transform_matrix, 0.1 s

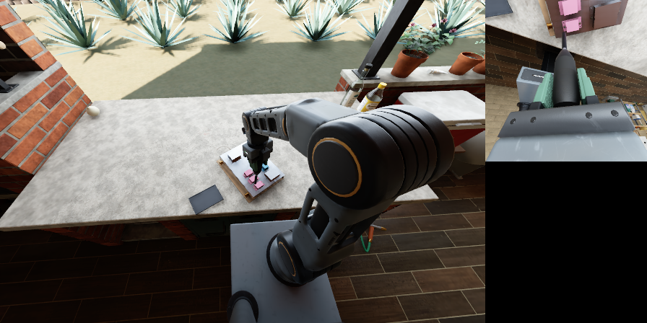R 365 76 259, -15 -9 -98, 52 -85 0, 37. Base. Head -4 54. Camera 13 161 764, 59 -4 -81, -7 -100 0
matrix: 0.841 0.520 -0.148 0.365 0.512 -0.854 -0.093 0.076 -0.175 0.002 -0.985 0.259; gripper: 0.037
base: 0.000 0.000 0.000
head: -0.069 0.943

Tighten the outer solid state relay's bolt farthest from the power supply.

matrix: 0.837 0.527 -0.147 0.365 0.519 -0.850 -0.094 0.077 -0.175 0.002 -0.985 0.259; gripper: 0.000
head: -0.071 0.943
